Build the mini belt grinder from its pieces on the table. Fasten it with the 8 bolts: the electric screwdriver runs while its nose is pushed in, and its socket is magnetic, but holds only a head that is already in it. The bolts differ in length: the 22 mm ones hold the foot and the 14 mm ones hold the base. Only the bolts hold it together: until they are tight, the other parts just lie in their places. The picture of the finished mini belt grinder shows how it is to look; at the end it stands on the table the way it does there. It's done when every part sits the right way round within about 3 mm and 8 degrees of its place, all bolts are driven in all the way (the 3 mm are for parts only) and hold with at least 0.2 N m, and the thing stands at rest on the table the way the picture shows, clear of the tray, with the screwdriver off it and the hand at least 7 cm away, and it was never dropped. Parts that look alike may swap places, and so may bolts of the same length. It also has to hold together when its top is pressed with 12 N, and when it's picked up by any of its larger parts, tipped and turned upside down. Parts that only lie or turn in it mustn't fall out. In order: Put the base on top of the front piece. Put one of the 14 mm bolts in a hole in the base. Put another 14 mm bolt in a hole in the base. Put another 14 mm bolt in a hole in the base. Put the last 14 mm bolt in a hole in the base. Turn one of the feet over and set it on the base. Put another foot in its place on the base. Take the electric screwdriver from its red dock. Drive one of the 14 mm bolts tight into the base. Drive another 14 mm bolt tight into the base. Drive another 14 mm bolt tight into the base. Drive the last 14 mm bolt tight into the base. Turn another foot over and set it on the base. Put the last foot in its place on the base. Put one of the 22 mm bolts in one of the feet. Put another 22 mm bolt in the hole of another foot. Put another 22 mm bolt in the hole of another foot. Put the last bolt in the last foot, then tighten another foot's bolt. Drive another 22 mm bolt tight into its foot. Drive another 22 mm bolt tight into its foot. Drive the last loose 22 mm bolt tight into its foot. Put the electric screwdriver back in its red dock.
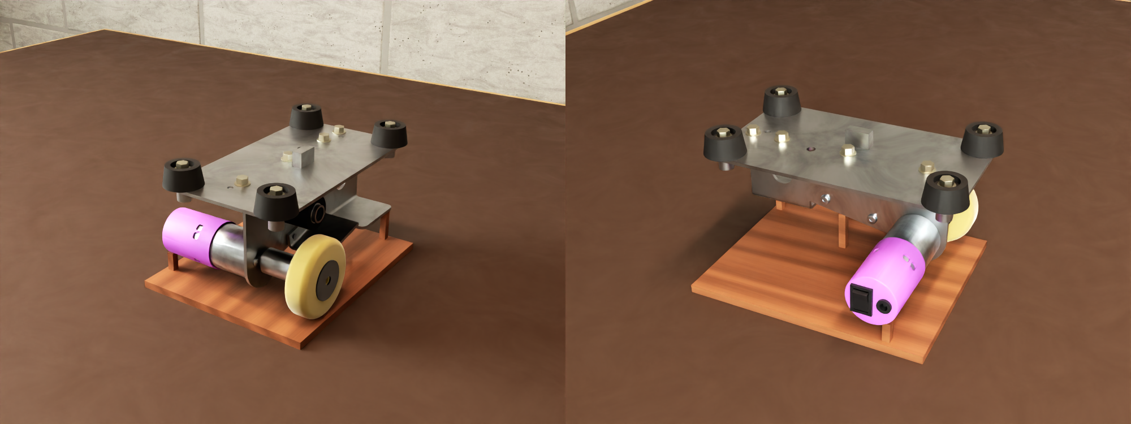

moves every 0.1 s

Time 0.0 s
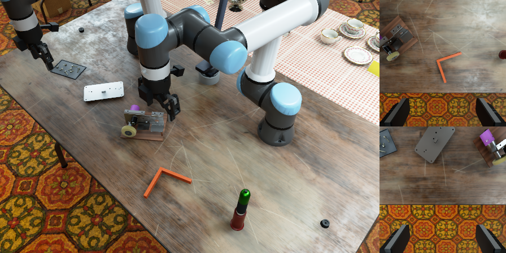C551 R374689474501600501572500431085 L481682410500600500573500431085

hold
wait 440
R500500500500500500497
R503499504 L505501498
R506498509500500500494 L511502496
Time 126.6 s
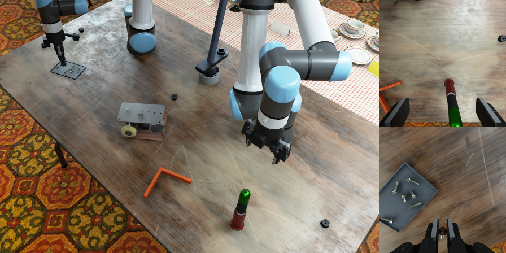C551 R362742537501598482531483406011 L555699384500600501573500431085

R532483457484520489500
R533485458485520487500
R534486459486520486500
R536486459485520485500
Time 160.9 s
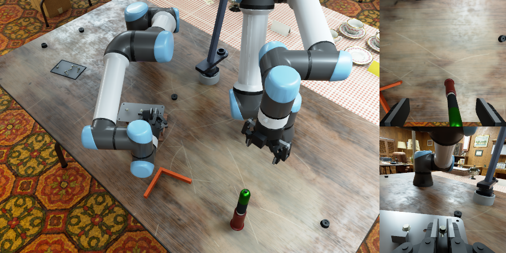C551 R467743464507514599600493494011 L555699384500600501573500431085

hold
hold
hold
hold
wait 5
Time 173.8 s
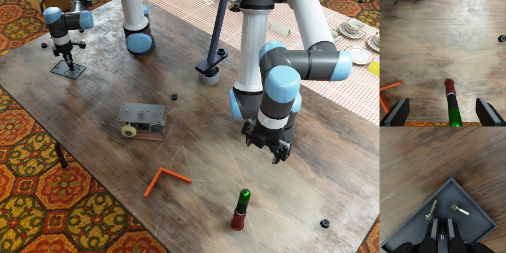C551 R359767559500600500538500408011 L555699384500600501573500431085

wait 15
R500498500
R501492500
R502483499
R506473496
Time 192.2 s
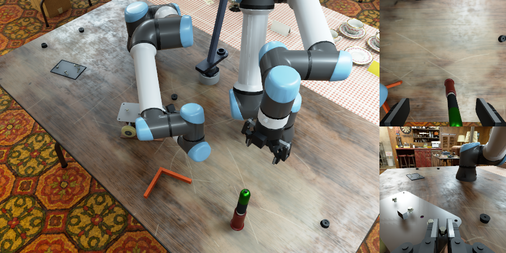C551 R474744464450524583585499552011 L555699384500600501573500431085

R500500500500500500505 L496499508
R500497500 L491498515500501500497
R500491500 L487497523500501501500
R498482501 L483497532500502502494
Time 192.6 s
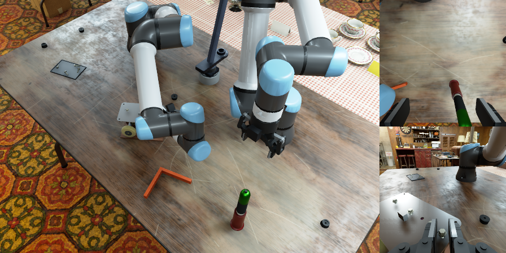C551 R474742465450524583585499552016 L552698390500600500572501431085

R495474505 L478498539501504503504
R487470512498500499500 L475498544501506504497
R477471520497500498500 L475498545501508505500
R469475527494500496500 L475499545501509507500
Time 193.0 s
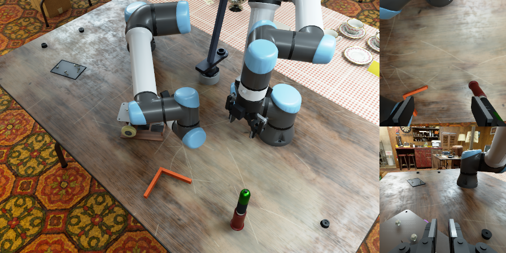C551 R468730470450526582585499552016 L542698409495600501565504424076

R466481531491500494500 L475500545501510508500
R464485532489500493500 L474501546501511508497
R464490532487500492500 L473502545501512508500
R463492532485500491500 L473503545501512509496
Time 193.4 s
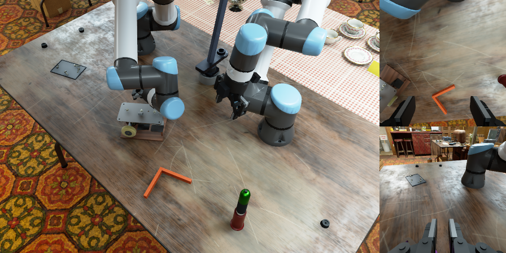C551 R453724484454542578586499552016 L530698429484599503551511415073

R463493532485499491500 L474504545500511509500
R463495532485499491500 L475505545500511509500
R462496533484500491500 L475506545499511509497
R462497533485500491500 L474508545499511509494
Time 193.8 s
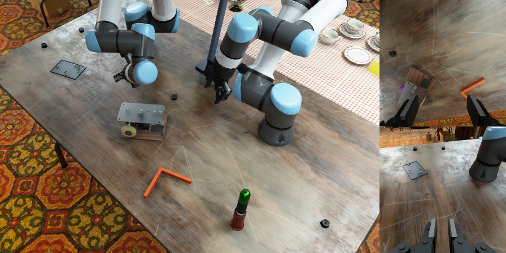C551 R436722500461564566586499552016 L520701449473596506535516408066

R463498532485499491500 L475510544499511509500
R462498532485499492500 L475513544498511509497
R462498532485499492500 L475515544498511510500
R462499532485499492500 L475517543498510510497
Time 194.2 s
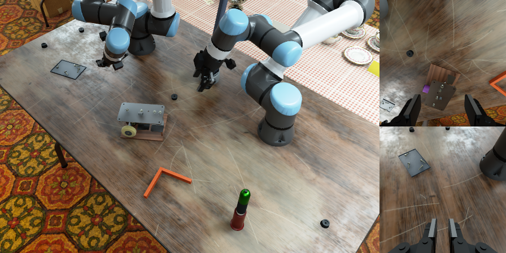C551 R420722514471581551585498552016 L509706468463592509517517403060

R462500532485499492500 L476519542497510510500
R462501532486499492500 L477522541496510510497
R461502533486499492500 L477525540496510510500
R461502533486500493500 L478529537497510510500
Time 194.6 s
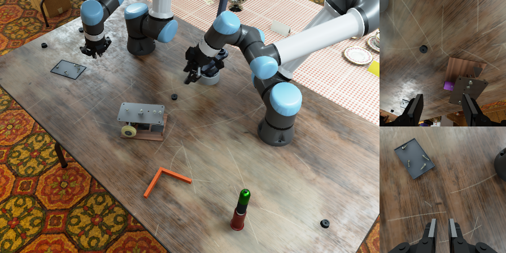C551 R403723529482593531585498553016 L499715486453587511500512401054

R462502534486500493500 L480532535496510510500
R462502533487499493500 L482535532496509510497
R462502534487499493500 L483539530496508509500
R462503534489500494500 L486543526497508508496
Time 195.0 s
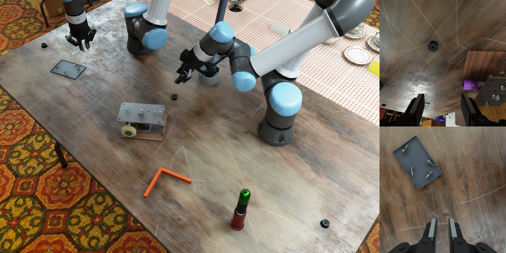C551 R387724544494599511585499553016 L491731501444582512485505401051

R462504533491500495500 L489546521498507508500
R464504531494500496500 L492547516498505506497
R469504528497500498500 L494545511499503504500
R476503522 L496540506
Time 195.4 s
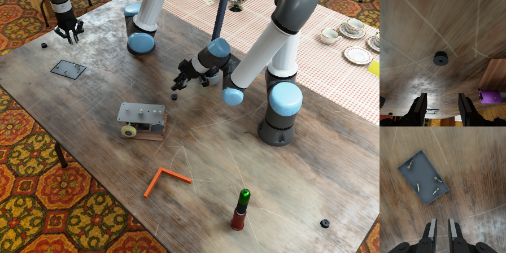C551 R372726558501600500585500553016 L487750508439578514478500402044

R484502515500500500500 L498530503500501502500
R491501508 L499522501
L499515499
L499508499
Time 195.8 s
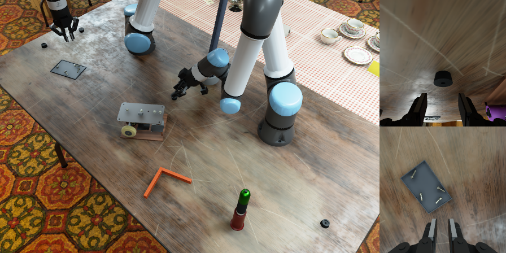C551 R367727562501600499585500553016 L486760509437577514477499403044

R500500500 L500504500
hold
hold
hold
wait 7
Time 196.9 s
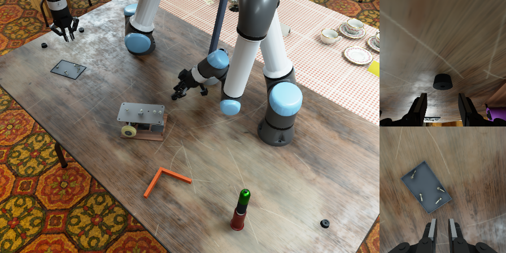C551 R367727562501600500585500553016 L486761509437577514477500403044

L500503500
L500507500
L500509500
L500509500
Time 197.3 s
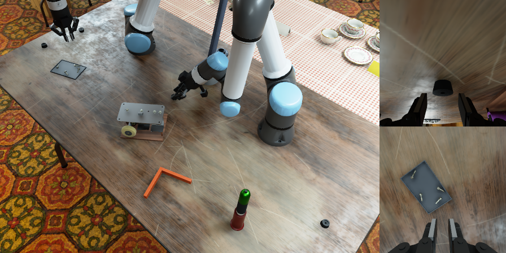C551 R367727562501600500585500553016 L487764509438577514477500403044

L500507500501500500500
L500505500
L500503500
L500502500
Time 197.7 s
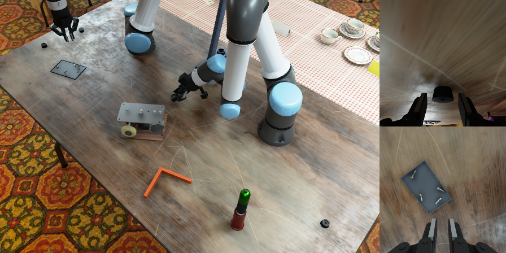C551 R367727562501600500585500553016 L486766509438577515477500403044

hold
hold
L500500500500500500460
L500500500500500500460
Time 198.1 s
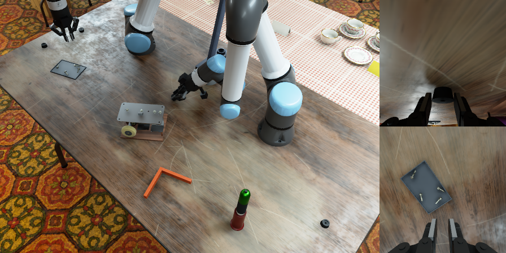C551 R367727562501600500585500553016 L486766509437577515477500403029

L500500500500500500466
hold
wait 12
L500499500
L500497500
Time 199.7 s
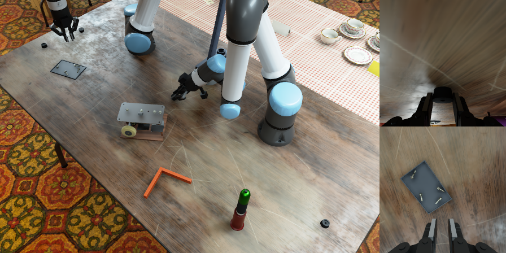C551 R367727562501600500585500553016 L487766509437577515477500403028

L500496500499500497500
L499495500498500492500
L499496500496500484500
L498497500494500476500
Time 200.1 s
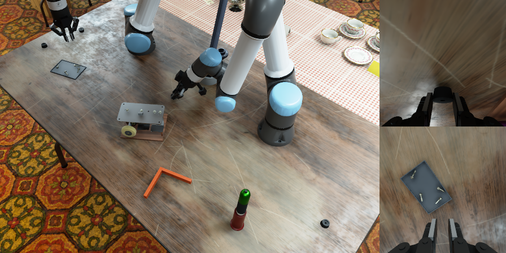C551 R367727562501600500585500553016 L486765509451586512477500403028

L499497500493500471500
L499496501493500468500
L500497501492500466500
L500498500492500466500
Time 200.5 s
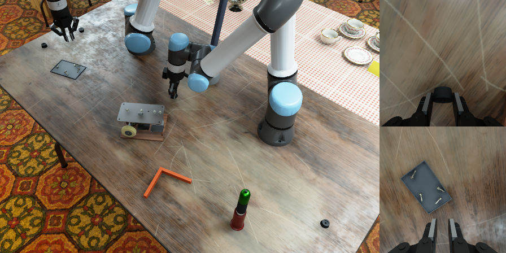C551 R367727562501600500585500553016 L485764509495600501477500403028

L499499500493500466500
L499501500493500465500
L499503500492500466500
L499504500493500468500
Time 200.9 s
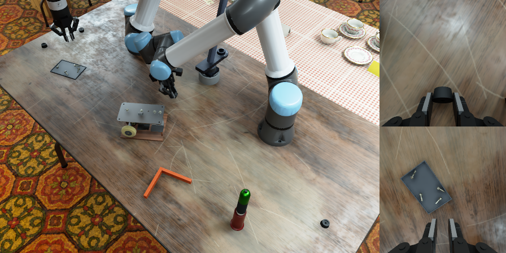C551 R367726562500600500585500553016 L484763509543590489477499403028

L499504500494500472500
L500505500496500480500
L500505500497500489500
L501504500499500495500
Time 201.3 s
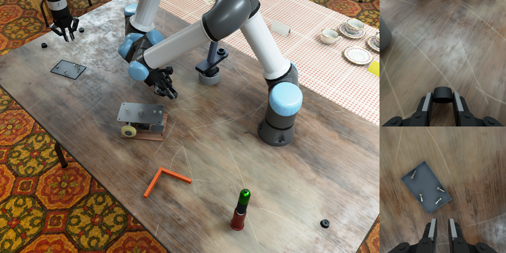C551 R367727562500600500585500553016 L484764509563576484476500403028

hold
L500501500
hold
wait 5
L500503500
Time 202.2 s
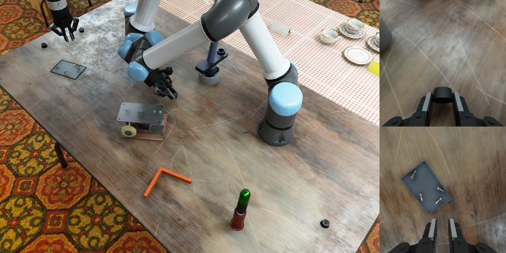C551 R367727562501600500585500553016 L484765509564575485477500403028

L500505500
L500505500
L499503500
hold
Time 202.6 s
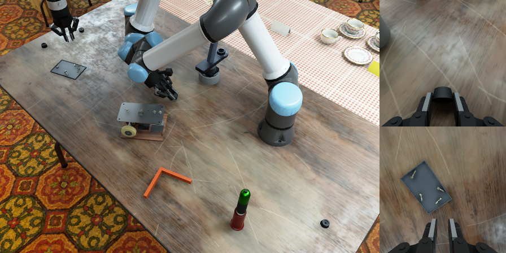C551 R367727562501600500585500553016 L484766509564575485477500403028

hold
hold
hold
hold
hold
hold
hold
hold
hold
hold
hold
hold
hold
L500501500
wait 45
L500501500500500500515
L500501500500500500513
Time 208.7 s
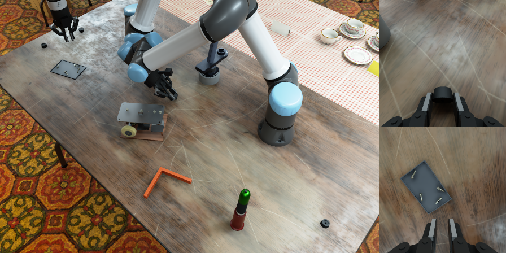C551 R367727562501600500585500553016 L484767509564575485477500403039

hold
hold
L500500500
L500499500500500503500
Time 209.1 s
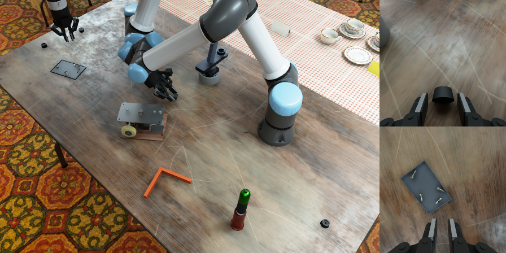C551 R367727562501600500585500553016 L484767509564576485477500403041

L501498500501500506500
L502497500503500511500
L502497499504500517500
L502496499505500523500
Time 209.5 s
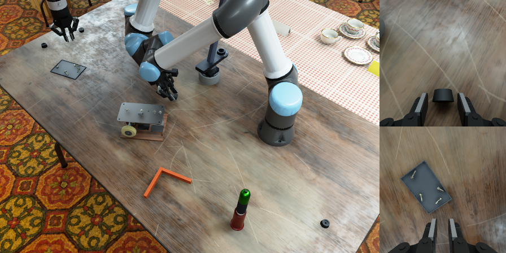C551 R367727562501600499585500553016 L485766509547587489477500403041

L504497499507500529500
L505497499507500532500
L505498499507500532500
L505499499508500532500
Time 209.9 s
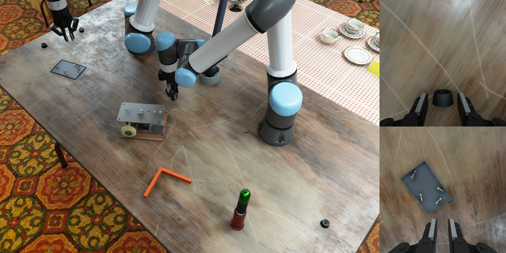C551 R367727562501600499585500553016 L486765509504600499477500403041

L505500499507500532500
R500500500 L505500499506500530500
L505501499506500526500
L504502499505500520500
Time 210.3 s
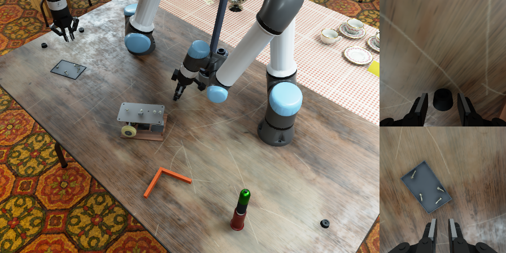C551 R367727562501600499585500553016 L489765508463593509477500403041

L502503499503500513500
L501503500501500507500
hold
L500501500500500501500
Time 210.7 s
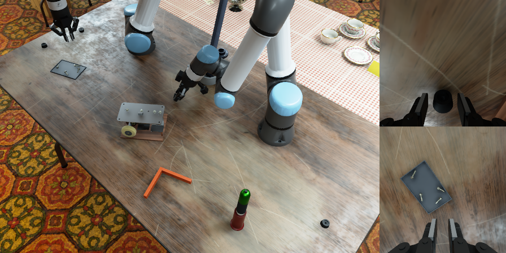C551 R367727562501600500585500553016 L489766508455589511477500403041

hold
hold
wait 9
L500501500
L500503500
